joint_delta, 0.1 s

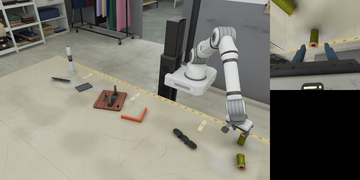R joints 55 47 83 29 68 -143, 473 -412 107, 23 45 -86, -94 31 -9, 53. Torso joints 455. Base. Camera 473 -1322 844, -49 67 -55, 80 60 0

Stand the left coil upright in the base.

R529565434564599525500 B500500500
